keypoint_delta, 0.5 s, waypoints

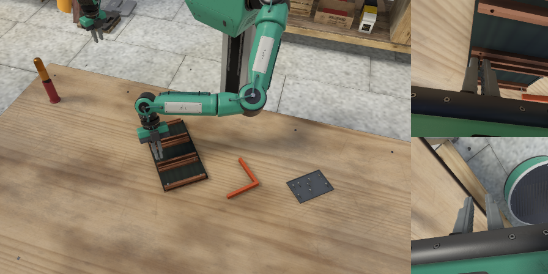R -495 962 1390, 0 100 0, 68 0 74, 18. L -173 1062 787, 16 89 -43, 94 0 35, 6. Base. Camera 1122, 0 77 64, 100 0 0

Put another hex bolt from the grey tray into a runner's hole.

R499500501502500498502500498 L501503500495499498503499501 B500500499
